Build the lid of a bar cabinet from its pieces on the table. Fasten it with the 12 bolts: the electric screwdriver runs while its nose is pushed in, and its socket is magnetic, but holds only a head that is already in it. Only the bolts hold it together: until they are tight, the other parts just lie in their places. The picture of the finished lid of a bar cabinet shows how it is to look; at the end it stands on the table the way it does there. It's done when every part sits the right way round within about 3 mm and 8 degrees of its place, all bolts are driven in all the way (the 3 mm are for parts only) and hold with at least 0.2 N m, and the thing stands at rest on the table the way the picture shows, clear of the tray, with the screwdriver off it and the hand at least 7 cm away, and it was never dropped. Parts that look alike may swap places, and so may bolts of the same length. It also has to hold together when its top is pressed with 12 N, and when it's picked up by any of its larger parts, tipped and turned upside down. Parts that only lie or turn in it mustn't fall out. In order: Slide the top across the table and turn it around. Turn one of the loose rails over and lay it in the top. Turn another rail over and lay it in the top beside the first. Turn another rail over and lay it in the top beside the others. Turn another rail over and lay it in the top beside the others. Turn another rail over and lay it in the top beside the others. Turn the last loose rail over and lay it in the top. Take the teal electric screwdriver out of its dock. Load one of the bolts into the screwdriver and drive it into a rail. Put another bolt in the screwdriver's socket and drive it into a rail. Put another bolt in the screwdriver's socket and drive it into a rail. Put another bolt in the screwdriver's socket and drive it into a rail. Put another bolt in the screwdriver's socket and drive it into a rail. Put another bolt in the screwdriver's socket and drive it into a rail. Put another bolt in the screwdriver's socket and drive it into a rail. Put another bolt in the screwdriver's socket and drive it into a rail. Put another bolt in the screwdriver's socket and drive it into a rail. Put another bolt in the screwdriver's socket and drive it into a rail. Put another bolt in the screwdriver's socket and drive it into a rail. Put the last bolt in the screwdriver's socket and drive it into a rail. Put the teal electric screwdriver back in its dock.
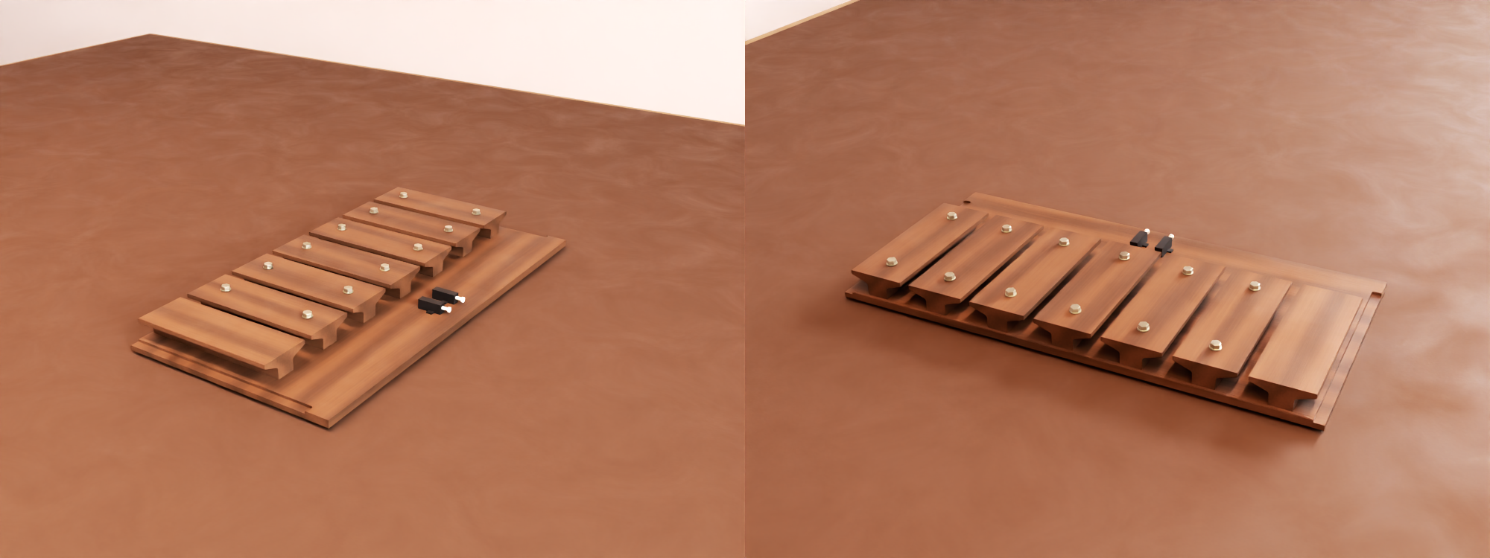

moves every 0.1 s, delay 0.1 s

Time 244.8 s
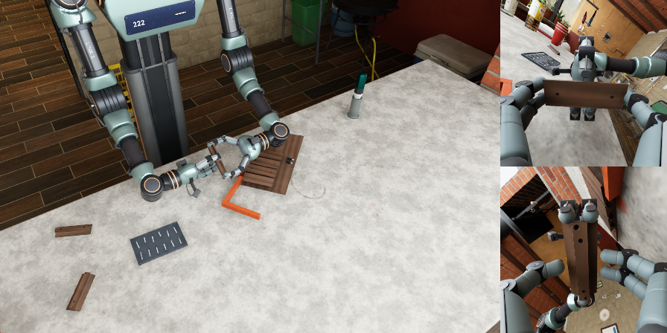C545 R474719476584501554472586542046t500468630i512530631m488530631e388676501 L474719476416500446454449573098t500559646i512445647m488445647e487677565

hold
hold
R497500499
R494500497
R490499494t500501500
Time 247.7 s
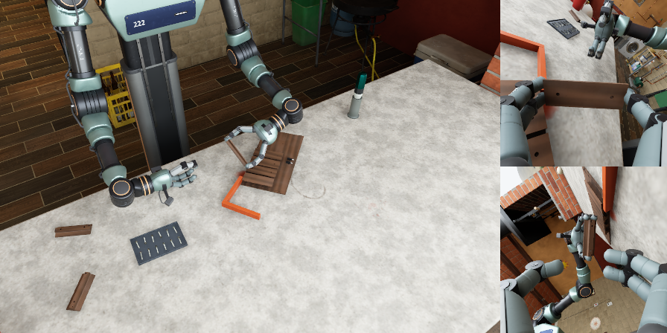C545 R455715461588511546473592530047t500468630i512532631m488531631e371677499 L491721489423540450436450559098t500559646i512445647m488445647e492678581

R479472468466513507500 L518501518519498475500
R481472471465512509500 L518502517519498475500
R483473473465510510500 L520501517518497474500
R484474473466508512500 L521501518518497474500
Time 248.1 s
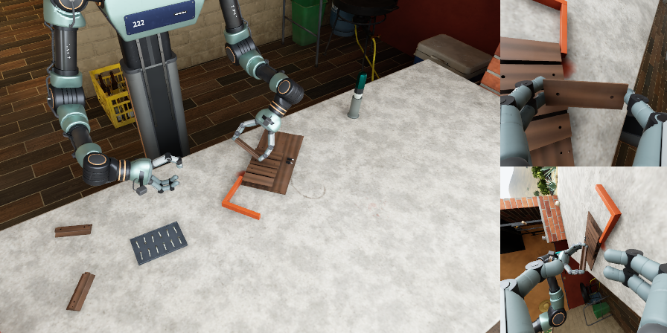C545 R445704446591538516464592486047t500468630i512532631m488531631e349674504 L501723498449579467417464543098t500559646i512445647m488445647e489678584

R485473472466506515500 L523502521519497474500
R485474473467505517500 L524503522518497475500
R485474473467504519500 L523504522516497477500
R484473472469503521500 L521505520514498480500
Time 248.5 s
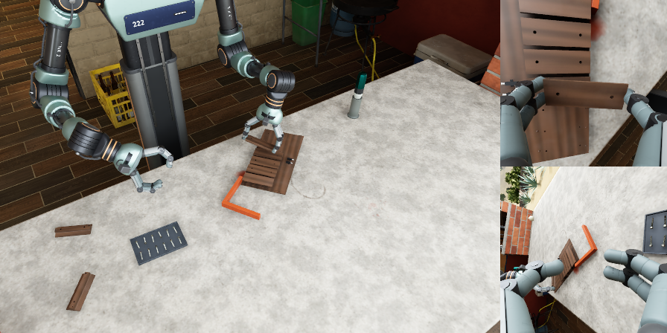C545 R439694433580558486443566451047t500468630i512532631m488531631e341670502 L512724506482598487406487532098t500559646i512445647m488445647e480680581

R483470469470502522500 L517504516510499486500
R482470468473502524500 L512502511507500491500
R483473470478502522500 L506501507
R485476474483501518500 L502501503
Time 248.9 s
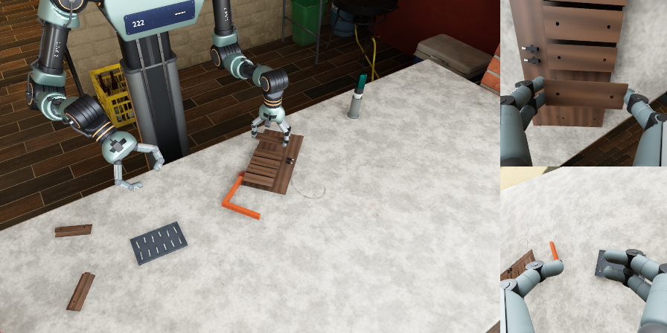C545 R432684422562568461429527435047t500468630i512532631m488531631e343670498 L518726512500600499404500529098t500559646i512445647m488445647e477680579

R489483482490500512500
R493489489494500507500
R497495495497501504500
R499498498
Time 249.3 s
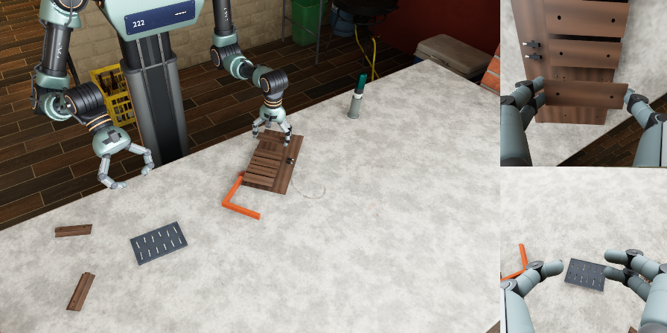C545 R427676412548571448426500433047t500468630i512532631m488531631e348670492 L519726513501600500405501530098t500559646i512445647m488445647e477680579

R500499501500500500500 L500499501
R500499501
hold
L500499501500500499500
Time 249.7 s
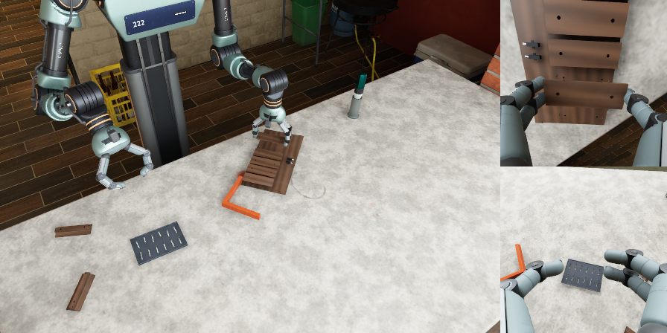C545 R427676412547571447426500433047t500468630i512532631m488531631e348670492 L519726513501600500405501530098t500559646i512445647m488445647e477680579

hold
hold
hold
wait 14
L500501501
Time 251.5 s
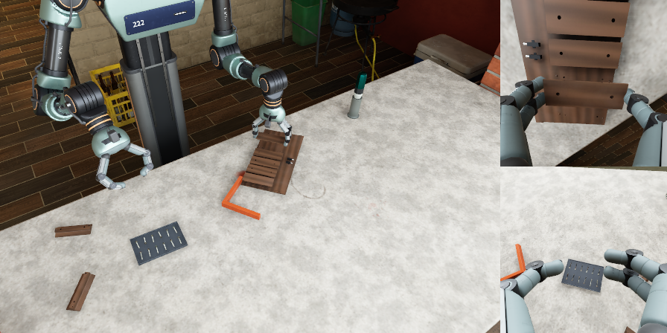C545 R427676412547571448426500433047t500468630i512532631m488531631e348670492 L519726513502600500405501530098t500559646i512445647m488445647e476680579

L500503501
L500507501498500500500
L501511500497499501500
L501514500
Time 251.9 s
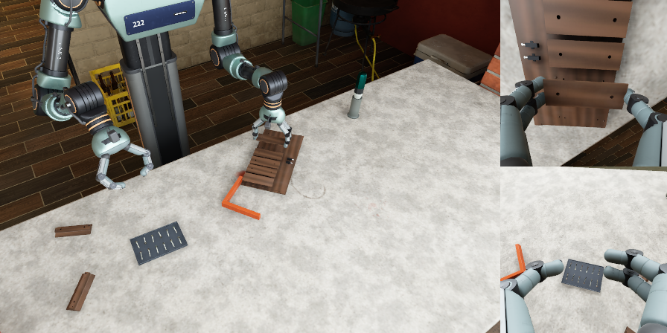C545 R427676412547571448426500433047t500468630i512532631m488531631e348670492 L519729512501600498404502529098t500559646i512445647m488445647e477680581

L500515500499500500500
L500512500
L499509500499500500500
L499504500
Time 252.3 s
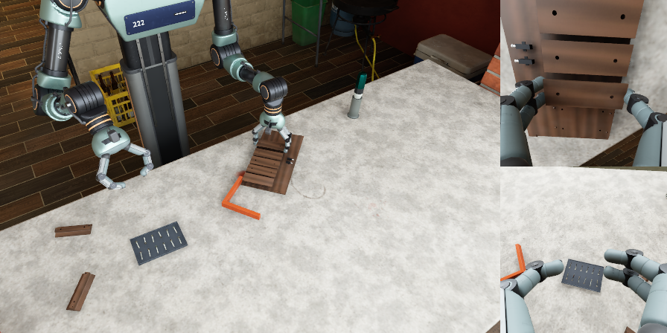C545 R427676412547571448426500433047t500468630i512532631m488531631e348670492 L519734512501600497404502529098t500559646i512445647m488445647e477680581

hold
hold
L500499501
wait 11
L500500501
L501500502500501499500
L501501502
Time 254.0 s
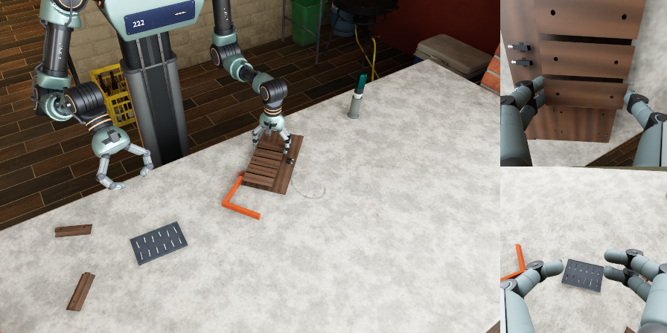C545 R427676412547571448426500433047t500468630i512532631m488531631e348670492 L519735512501600497404502529098t500559646i512445647m488445647e477680581

hold
L500501500
L500501500
hold
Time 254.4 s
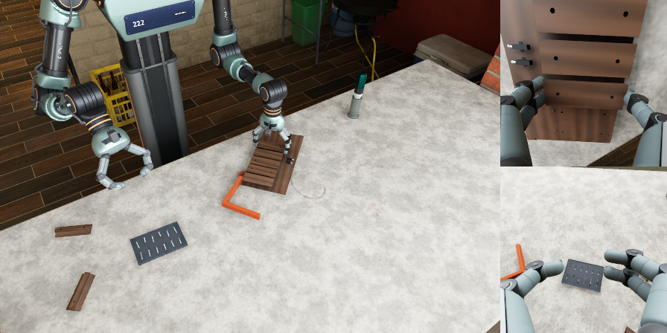C545 R427676412547571448426500433047t500468630i512532631m488531631e348670492 L519735512501600497405502530098t500559645i512445647m488445647e477680581

L500501501
hold
hold
hold
hold
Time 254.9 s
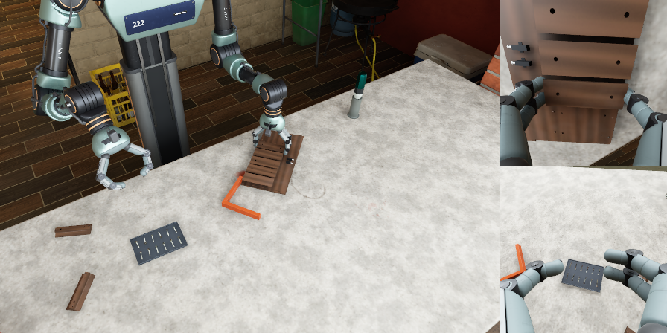C545 R427676412547571448426500433047t500468630i512532631m488531631e348670492 L519736512501600497405502530098t500559646i512445647m488444647e477680581

hold
hold
hold
hold
hold
hold
hold
hold
hold
hold
hold
hold
hold
hold
hold
hold
hold
hold
Lm500511501
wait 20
R500497501m500499500 L500500501t500492501i500506501m500506501
R500493501t500502500i500498499m500497499 Lt500499500i500501500m500501500
R496491501500500501500t500504499i500496499m500496499 Lt500501500i500499500m500499500
R487495503500498503500t500500499i500499500m500501500 L500499501t500503500i500498500m500498500
R476505504500496506500t500499500i500501500m500502501 L499498501t500503500i500496500m500496500
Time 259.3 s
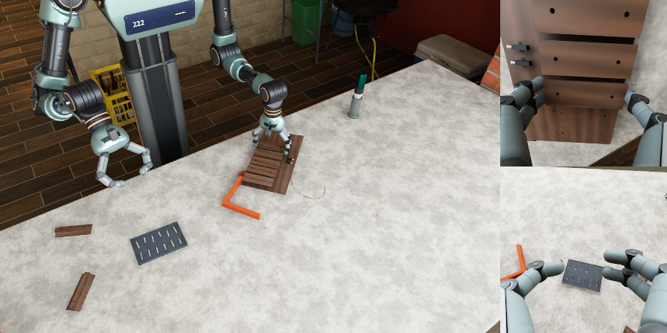C545 R426674412547571448426499433042t500470629i512529630m488529630e345668490 L519736512502600497405502530101t500561645i512443647m488443647e477680581

R466519506501492511500 L499495501t500505500i500493500m500493500
R460528506503489515500 L499492501
R460532506504486517500 L500489501t500502500
R462533506505484518500 L500487501
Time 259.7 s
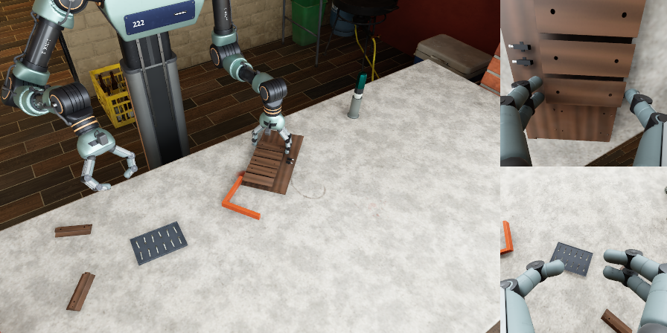C545 R414681414541578454434491426046t500468630i512531630m488531631e330659488 L519734512502600497405503530111t500566645i512437647m488438647e476680581

R461534506505482519500 L501487501t500499500
R461535506506481520500 L501486501499499500500
R462536505507480519500 L502479500
R462538505509479518500 L504470497497497499500
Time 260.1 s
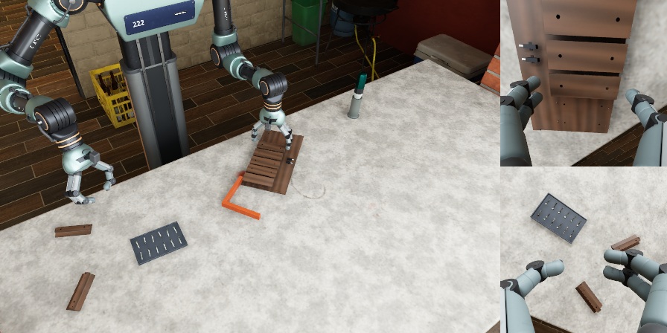C545 R395698416526592471462482409046t500468630i512531630m488531631e322651487 L519728512502600496404503529112t500565645i512436647m488436647e477680581

R462538505509480517500 L511461492492492497500
R462536506509480516500 L517458489488488496500
R462534507509482513500 L521458487484485496500
R465531507508484511500 L523461486481484497500
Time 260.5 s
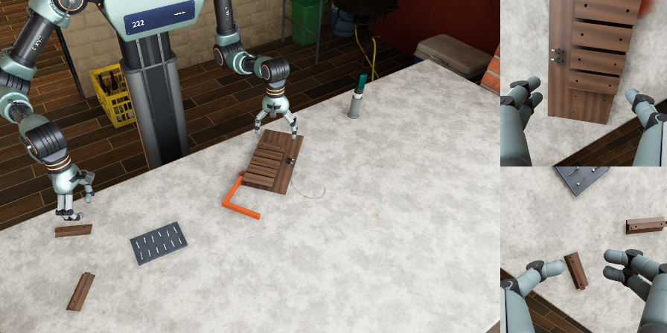C545 R381713418512598487490488401046t500468630i512531630m488531631e324654488 L523715509506599487402509519112t500565645i512436647m488436647e481679582

R470527507507487508500 L525462485479482498500
R477521506505491506500 L526463484478482499500
R484514503503495504500 L525463483477482500500
R490509502 L525463483477483500500
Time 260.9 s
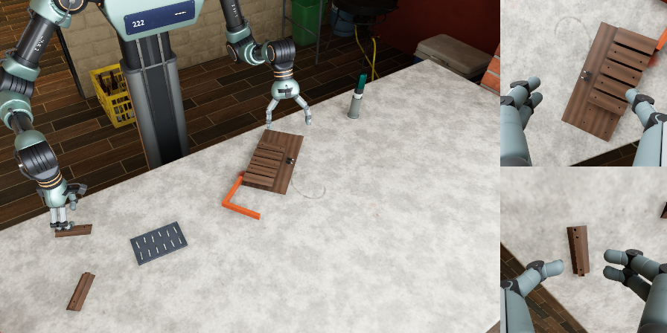C545 R367725421501600499510499401046t500468630i512531630m488531631e326656489 L535697501517590460402513488112t500565645i512436647m488436647e497676592

R495503501500499501500 L524464484478485501500
R498500501 L523465485481488502500
L520470487485492502500
L516477489490495501500
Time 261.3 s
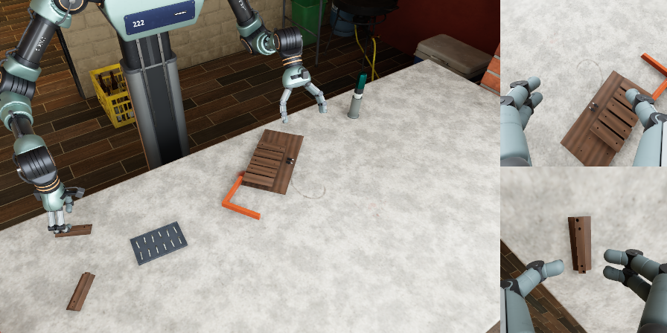C545 R365727421500600499512499401046t500468630i512531630m488531631e326656489 L543684494525577442406506467112t500565645i512436647m488436647e507672596

L511486493494497500500
L506491496497498500500
L502496499
hold
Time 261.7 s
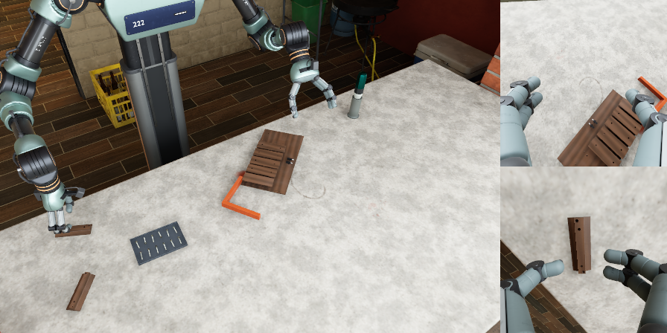C545 R366727421500600499512499401046t500468630i512531630m488531631e326656489 L549677490527572436408501462112t500565645i512436647m488436647e512669596

hold
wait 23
R500500501
R500501501
R500505501
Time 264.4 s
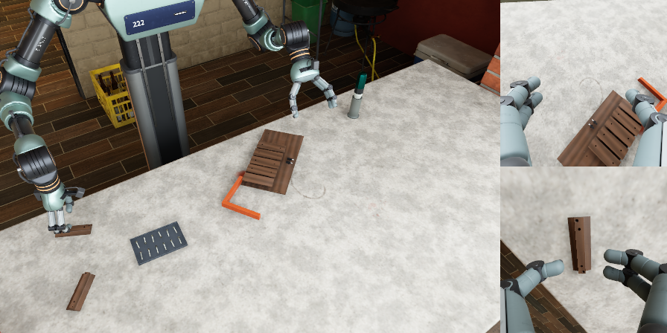C545 R365727421500600499512499401046t500468630i512531630m488531631e326656489 L549677490527572436408501462112t500565645i512436647m488436647e512669596

R499510501
R498516501500501499500
R498521502
R498523503
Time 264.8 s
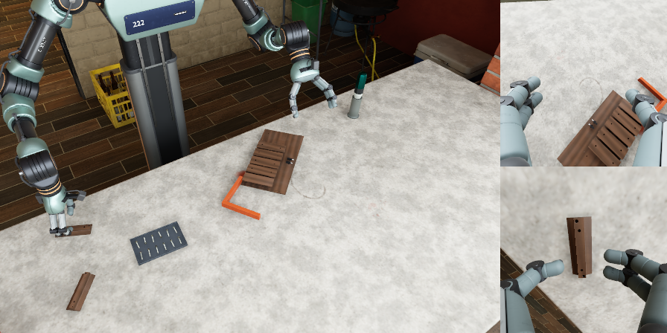C545 R365732421501600500511500401046t500468630i512531630m488531631e329659491 L549677490527572436408501462112t500565645i512436647m488436647e512669596

R499520502
R500516502
R500510502
R500505502
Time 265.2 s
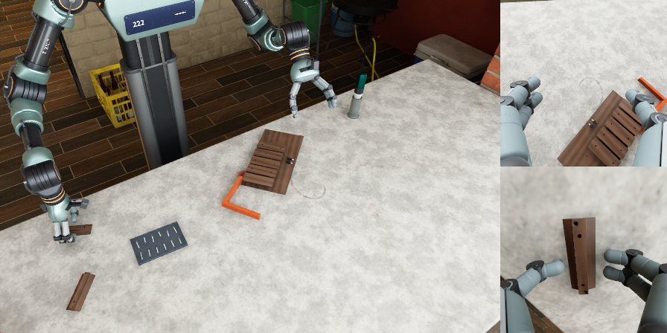C545 R365741422501600500511500401046t500468630i512531630m488531631e333663492 L549677490527572436408501462112t500565645i512436647m488436647e512669596

hold
hold
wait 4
R500500501
hold
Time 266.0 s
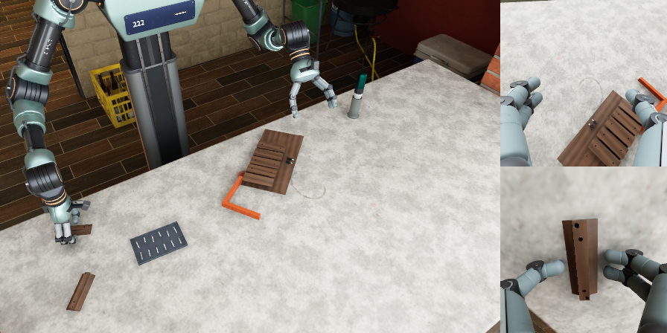C545 R365741422501600499511499401046t500468630i512531630m488531631e333663492 L549677490527572436408501462112t500565645i512436647m488436647e512669596

R500501500
hold
R500501501
L500499501
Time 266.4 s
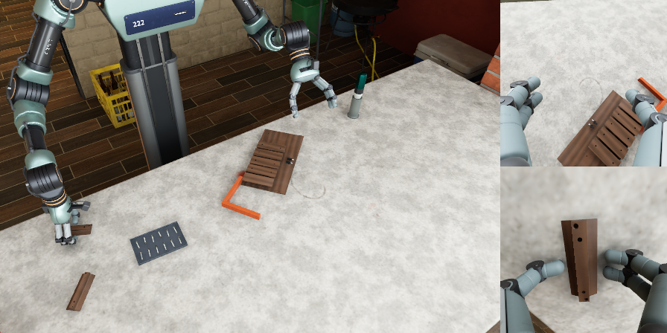C545 R365742421501600499511499401046t500468629i512531630m488531630e333663492 L549677490527572436408501462112t500565645i512436647m488436647e512669596

hold
Rt500506500i500495500m500495500
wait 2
Rt500503500i500495500m500495500
Rt500500501i500495500m500495500
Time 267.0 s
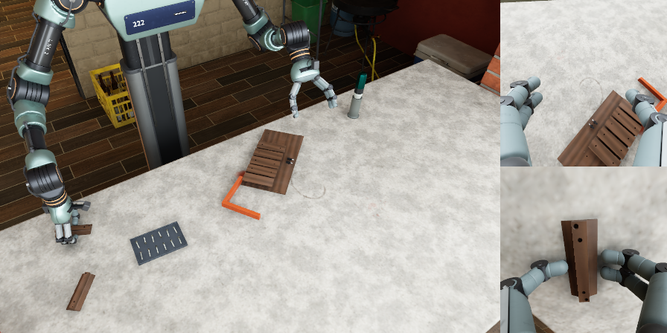C545 R365742422501600499511499401037t500473629i512527630m488527630e333663492 L549677490527572436408501462112t500565645i512436647m488436647e512669596

Rt500497500m500495500
Ri500495500m500495500
Ri500495500m500500501
Rm500501500
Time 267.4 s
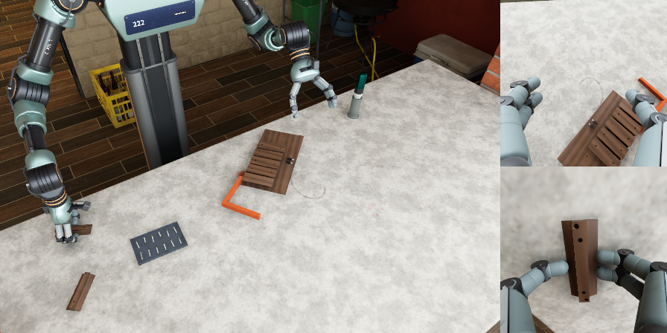C545 R365742421501600499511499401032t500472629i512521630m488521630e333663492 L549677490527572436408501462112t500565645i512436647m488436647e512669596

Rt500502500i500500501m500500501
Rt500505499i500499499m500497499
hold
Rt500505499i500497499m500496499
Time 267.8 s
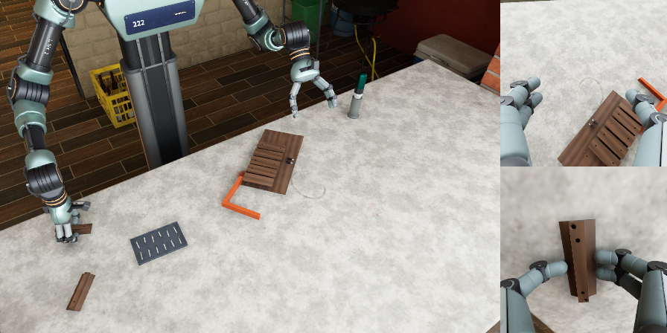C545 R365742422501600499511499401031t500473629i512520630m488521630e333663492 L549677490527572436408501462112t500565645i512436647m488436647e512669596

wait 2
R499499500 L498501501499501500500t500503500i500497500m500497500
R499498500t500505499 L495503501499503500500
R499496501 L488508501499507500500
R499493502t500505498 L480514502498513500500m500499500
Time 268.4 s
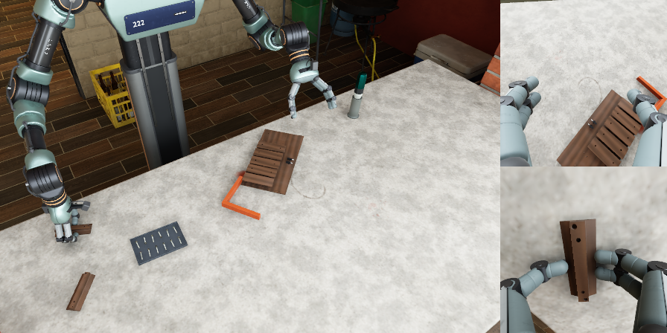C545 R365742422501600499511499401031t500473630i512520631m488521631e333663492 L546679490524571434406501466118t500568645i512433647m488433647e512669598

R499490501t500506498i500496499 L472520501495521501500
R500488501i500495498m500495498 L465525501493530500500
R505484503500500499500t500507497i500494498m500494498 L464526500490534500500
R510481506501501498500t500508497 L466525499487534499500
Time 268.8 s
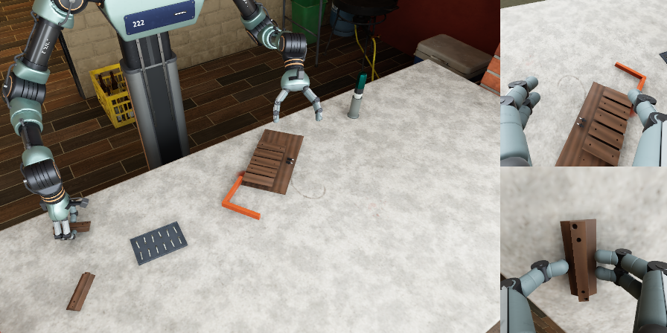C545 R365737422501600499511499401030t500473630i512520631m488521631e330661492 L532688489497565424400499503118t500568645i512433647m488433647e510667607

R518480509503502496500i500493497m500493497 L469523499486532499500
R527484514505503493500t500509496 L471523499484530499500
R534489517506504491500t500510496i500492497m500492497 L473523499483529499500
R538492521508505489500 L473524499481529498500
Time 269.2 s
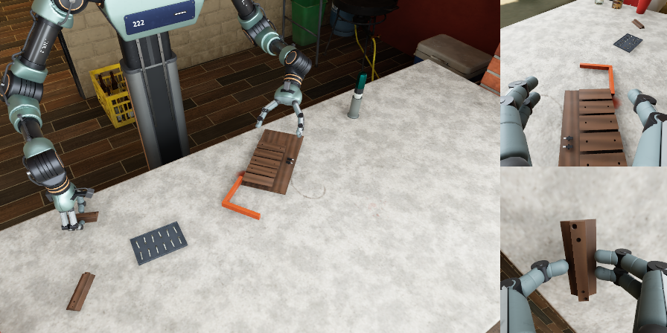C545 R376731427510599505507504400030t500473630i512520631m488521631e330661492 L520698489463548420411506545118t500568645i512433647m488433647e505670606

R540492523509506488500 L473523498479528498500
R543493524511506486500t500510495 L470526497476528499500
R544494523513507485500 L466528495474527500500
R542495521514507484500 L463528494474524500500
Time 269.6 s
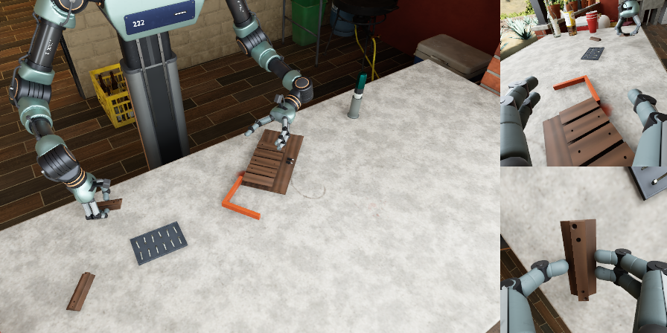C545 R394728437529594518500519402030t500473630i512520631m488520631e336665494 L507708487434523429434527570118t500568645i512433647m488433647e500675591

R539495519514507484500 L460526493475521500500
R539495519514507484500 L461522493479516501500
R542495520516507484500 L465516492485511501500
R545495523517507483500 L472510492491507500500
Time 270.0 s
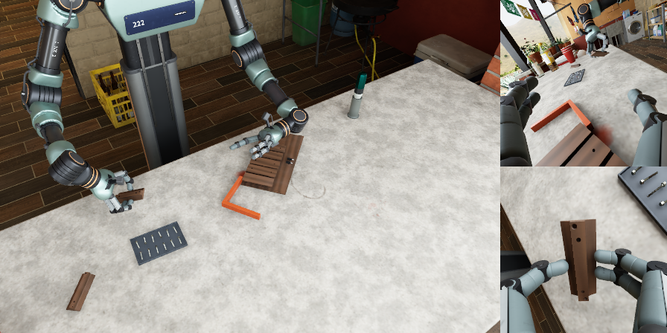C545 R409726444549582530497536407030t500473630i512520631m488520631e341668495 L492716484419502441449546572118t500568645i512433647m488433647e497676575

R546495524518506482500 L481504493
R546495525519506483500 L491500497
R548496524519505483500 L496500500
R548496524519505484500
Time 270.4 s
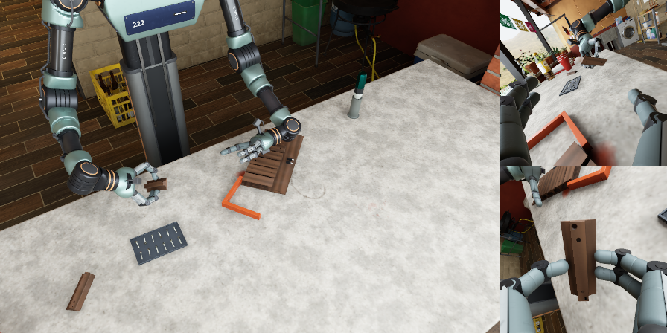C545 R429724454569557544501560420030t500473630i512520631m488520631e351673497 L485718482417500445452551572118t500568645i512433647m488433647e494676568

R547496523518504485500
R547496523518503486500
R548495524517502487500
R546494524515502488500
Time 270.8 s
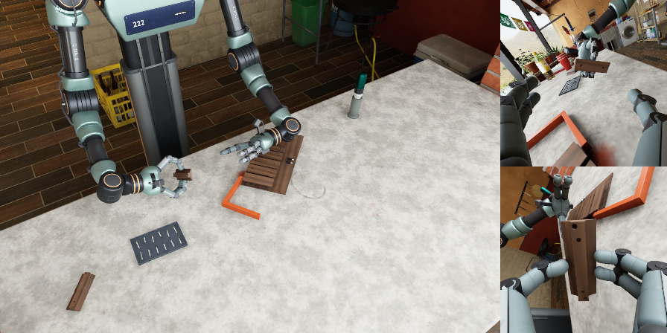C545 R451722464582526552513579440030t500473630i512520631m488520631e370677500 L485718482417500445452550572118t500568645i512433647m488433647e494676568

R547493525514502489500
R542495522512501491500
R537496519509500493500
R527497514506500496500
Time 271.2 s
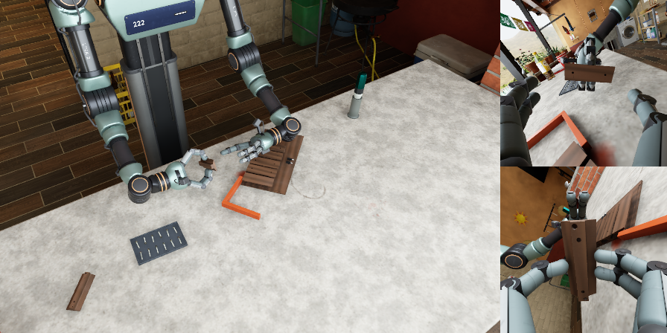C545 R468720473584506553523585453030t500473630i512520631m488520631e381677501 L485718482417500445452550572118t500568645i512433647m488433647e494676568

R518498510504500498500
R508499506502500499500
hold
hold
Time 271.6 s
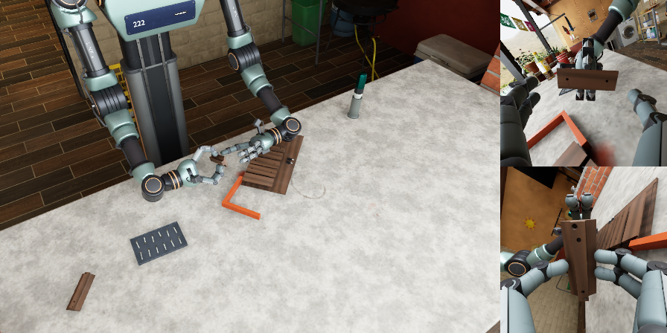C545 R475719476585501553526587458030t500473630i512520631m488520631e388676501 L486718482417500445452550572118t500568645i512433647m488433647e494676568

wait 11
L498499500
L495499499
L491500497
L487500495500500501500
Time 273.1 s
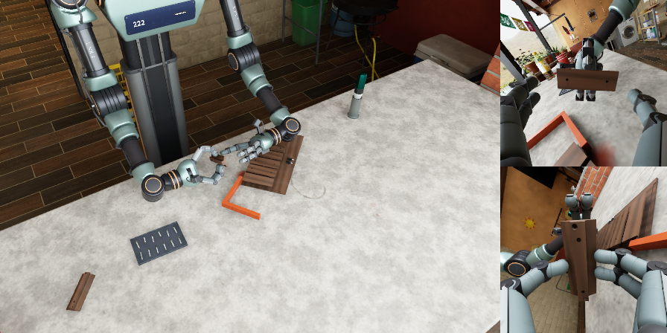C545 R475719476585501553526587458030t500473630i512520631m488520631e388676501 L485718482417500445452550572118t500568645i512433647m488433647e493676568

L485500492
L483500491
L485499491
L487499493
